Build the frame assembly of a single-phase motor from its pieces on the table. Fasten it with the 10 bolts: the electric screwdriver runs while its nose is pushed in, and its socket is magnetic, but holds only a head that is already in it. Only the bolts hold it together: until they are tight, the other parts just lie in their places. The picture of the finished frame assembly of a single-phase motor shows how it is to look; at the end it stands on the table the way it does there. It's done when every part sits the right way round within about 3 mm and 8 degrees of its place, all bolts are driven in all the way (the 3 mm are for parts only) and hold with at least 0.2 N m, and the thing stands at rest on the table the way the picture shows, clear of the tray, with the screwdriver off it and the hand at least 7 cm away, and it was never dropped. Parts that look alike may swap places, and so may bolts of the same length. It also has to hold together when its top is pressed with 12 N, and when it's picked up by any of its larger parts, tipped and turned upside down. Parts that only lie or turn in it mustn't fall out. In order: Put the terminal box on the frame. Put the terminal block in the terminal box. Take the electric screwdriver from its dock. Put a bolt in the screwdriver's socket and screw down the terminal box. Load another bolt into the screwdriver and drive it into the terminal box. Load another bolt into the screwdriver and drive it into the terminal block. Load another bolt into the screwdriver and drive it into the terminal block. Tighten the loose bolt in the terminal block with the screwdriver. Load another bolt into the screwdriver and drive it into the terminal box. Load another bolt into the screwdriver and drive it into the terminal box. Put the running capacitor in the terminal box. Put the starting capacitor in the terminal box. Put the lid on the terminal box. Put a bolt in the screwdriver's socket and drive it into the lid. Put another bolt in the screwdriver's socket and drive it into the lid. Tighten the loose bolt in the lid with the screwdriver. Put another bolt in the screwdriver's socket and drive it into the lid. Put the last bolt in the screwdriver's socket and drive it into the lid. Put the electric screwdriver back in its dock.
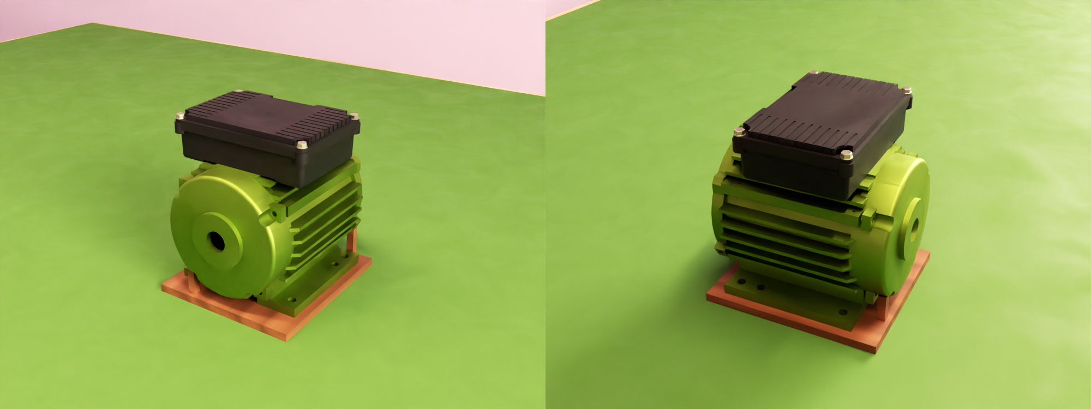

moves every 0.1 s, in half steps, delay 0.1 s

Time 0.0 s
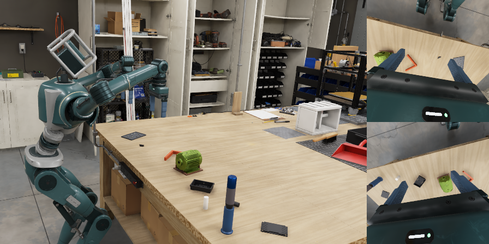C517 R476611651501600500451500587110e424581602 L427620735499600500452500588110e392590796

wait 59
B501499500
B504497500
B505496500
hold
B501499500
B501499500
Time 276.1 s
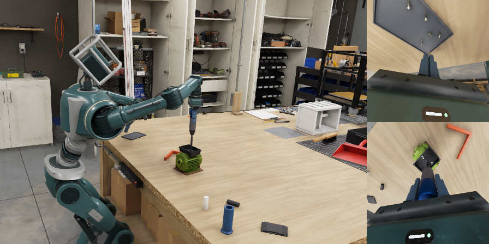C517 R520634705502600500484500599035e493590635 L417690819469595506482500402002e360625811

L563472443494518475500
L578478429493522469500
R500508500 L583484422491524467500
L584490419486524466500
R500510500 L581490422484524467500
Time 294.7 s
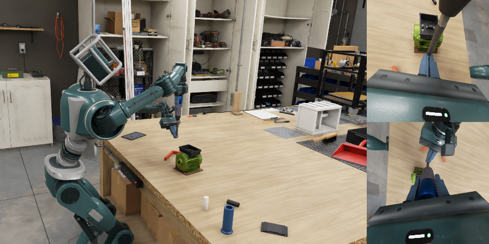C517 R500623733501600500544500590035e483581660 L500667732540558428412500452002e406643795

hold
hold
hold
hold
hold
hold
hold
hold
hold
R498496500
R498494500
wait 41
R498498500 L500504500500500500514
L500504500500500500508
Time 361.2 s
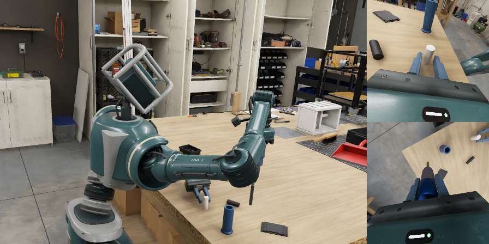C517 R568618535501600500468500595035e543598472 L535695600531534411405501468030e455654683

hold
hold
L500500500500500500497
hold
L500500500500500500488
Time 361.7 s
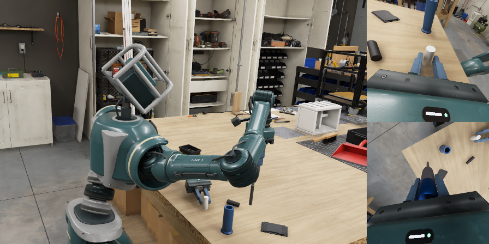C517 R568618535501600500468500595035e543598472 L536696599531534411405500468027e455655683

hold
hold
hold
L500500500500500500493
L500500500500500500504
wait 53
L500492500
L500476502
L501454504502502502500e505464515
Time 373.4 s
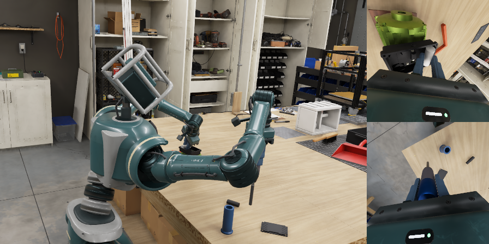C517 R568618534501600500468500595035e543598472 L513673710483582555452444568019e452603691

hold
hold
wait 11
L500500500502500498500
hold
L500500500503500497500
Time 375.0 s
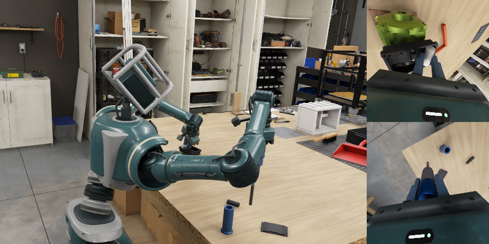C517 R568618535501600500468500595035e543598472 L513673710484581556452444567019e452603691

L500502500503500497500
hold
L500502500502500498500
L500502502501500496500
L500502502501500496500
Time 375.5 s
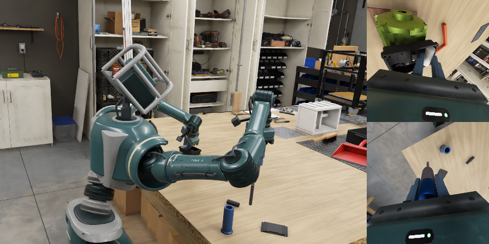C517 R568618534501600500468500595035e543598472 L513674710486580558450444566019e451603692

L500502502503500497500
L500502502
L500502502502500498500
L498504502502500498500
L500504502503500497500
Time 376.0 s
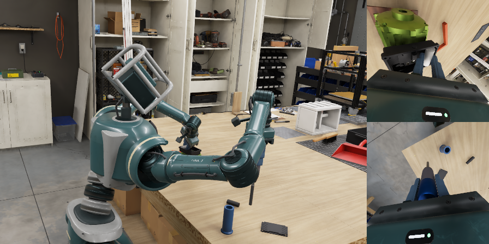C517 R568618534501600500468500595035e543598472 L513674710488580559449444565019e450603692

L500502502503500497500
L500502502503500497500
L500502502503500495500
L500502502
L500504502502500498500
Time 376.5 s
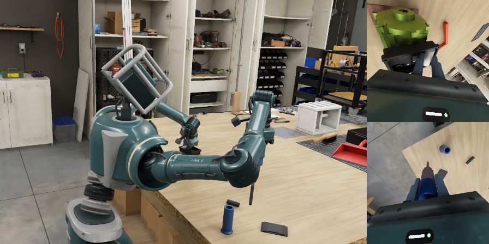C517 R568618534501600500468500595035e543598472 L513674710491578561447444564019e450604692

L498504502
L498506502
L498510502
hold
L500500502
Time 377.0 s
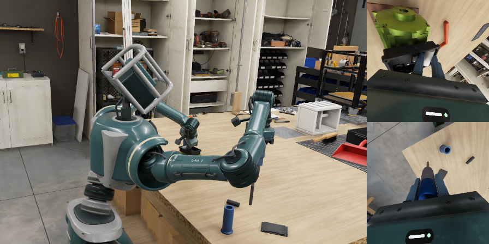C517 R568618534501600500468500595035e543598472 L513674710491578562447443563019e450604692

hold
hold
hold
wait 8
L498500502502500500514
L498502502502500500504
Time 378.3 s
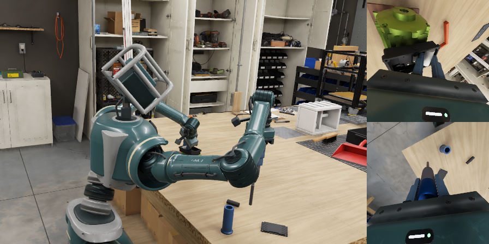C517 R568618534501600500468500595035e543598472 L513674710491578562447444564019e450604692

hold
L498502502
hold
L500492500
L503482495
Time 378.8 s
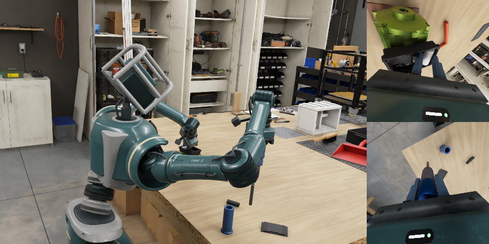C517 R568618534501600500468500595035e543598472 L513674710491578562447444563023e450603692

L506470492
L508464492
L505464495
L503464497
L502474500
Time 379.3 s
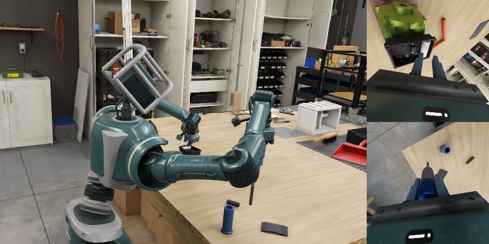C517 R568618535501600500468500595035e543598472 L514665709491578562447443563023e449600691

L500482500
L500492500
hold
L500500500
hold
hold
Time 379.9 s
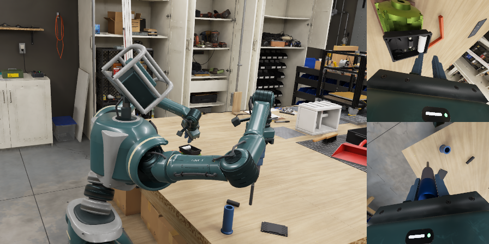C517 R568618535501600500468500595035e543598472 L514663709491578562447443563023e449599691

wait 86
L501500496498498498500
L508500482496490499500
L516500463493478497505
L525502439491464496500
L533502421487454495500
L541502409484448493500
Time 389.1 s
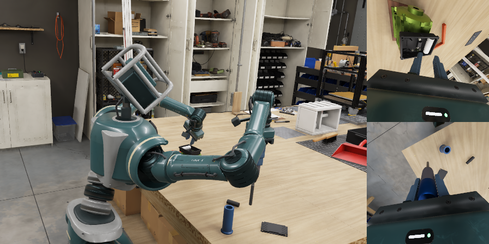C517 R568618535501600500468500595035e543598472 L518663699482582555434449554028e461599687

L545500402483444489500
L545500402485446489500e568506458
L547504401487446489500e564500455
L549508401489444486505
L550512403488444484503
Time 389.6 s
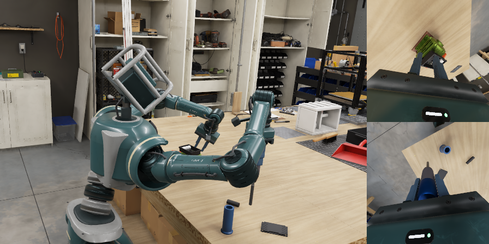C517 R568618535501600500468500595035e543598472 L532664669468591527408463515029e479601676

L548518405490446482500
L550522405492446481500
L553526406492446481500e536516461
L553532408494446481503
L553538410496446480500
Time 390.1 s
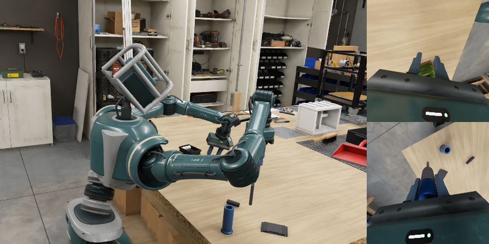C517 R568618534501600500468500595035e543598472 L545669646474596507406477474031e490606665

L552540410498448480503
L552540412499448480500
L552538414502448481500
L553538416504448481500
L550544421506452480500
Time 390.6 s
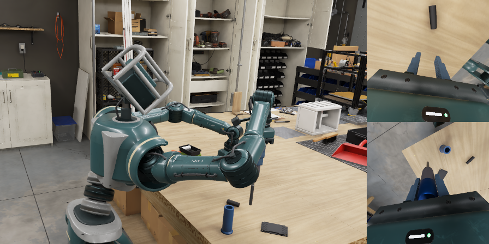C517 R568618535501600500468500595035e543598472 L559680622490599498427491433036e499612653

L540550440505462485500
L526552461504474491505
L513544483
L503534495502496498500
L500522500500500498497
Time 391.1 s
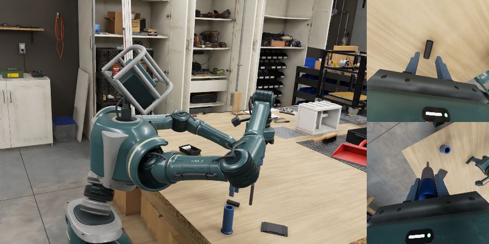C517 R568618535501600500468500595035e543598472 L567693610500600500446500416041e503619644

L500514498
hold
hold
hold
hold
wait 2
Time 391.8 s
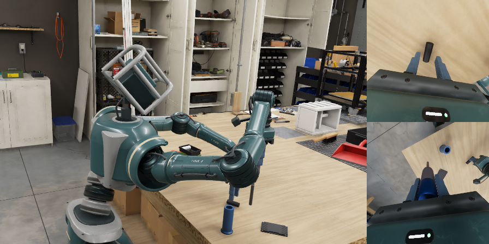C517 R568618535501600500468500595035e543598472 L567694610500600500445500416038e503620644

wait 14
L500502500
L500512500500498500500
L500524500500498500495
L500530500
L498528500500500500492
L498520500
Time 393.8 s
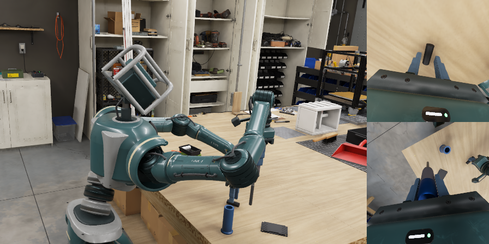C517 R568618535501600500468500595035e543598472 L567700610500600500446500416030e503623643

L498514500
hold
L500502500
L500500500500500498497
L500500500500500498507
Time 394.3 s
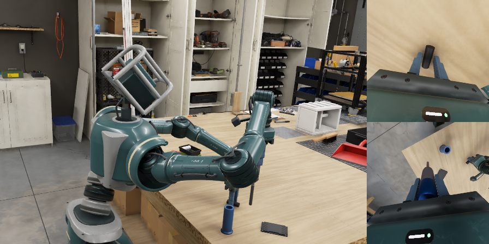C517 R568618535501600500468500595035e543598472 L567702610500600500446500416026e503624643

hold
hold
L500498498500500502488
hold
L500500498500500500500
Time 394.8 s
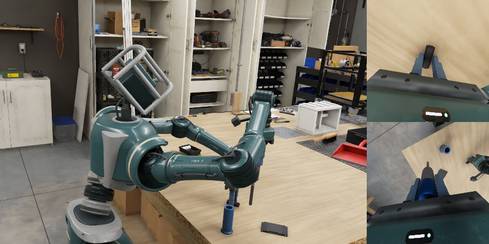C517 R568618535501600500468500595035e543598472 L567702610500600500446500416020e503624643

hold
hold
L500502502500500500493
L500502502500500500504
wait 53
L500492500
L500476502
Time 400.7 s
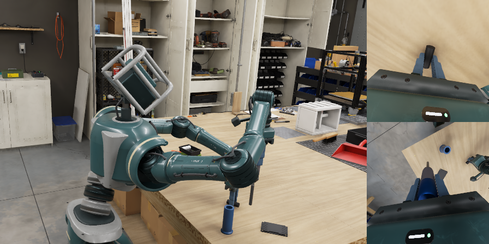C517 R568618535501600500468500595035e543598472 L567701610500600500446500416019e503624643

L499454504500498500500
L494432508498496500500
L486422522494490501500
L474430547490480502500e471452562
L464440566486472503500
